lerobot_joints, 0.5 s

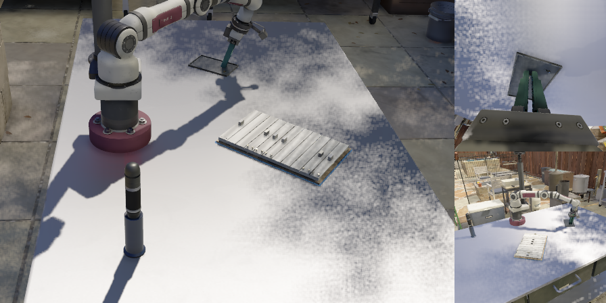R joints -45 79 30 -12 93 -148, 341 430 19, -27 10 -96, -34 -94 0, 6. Camera 69 -1439 925, 13 82 -56, 99 -12 7
{"j1.pos": -44.9, "j2.pos": 79.3, "j3.pos": 30.0, "j4.pos": -12.3, "j5.pos": 93.4, "j6.pos": -147.7, "grip.pos": 7}

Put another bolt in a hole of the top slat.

{"j1.pos": -44.8, "j2.pos": 65.3, "j3.pos": 49.7, "j4.pos": -19.5, "j5.pos": 91.5, "j6.pos": -134.5, "grip.pos": 0}
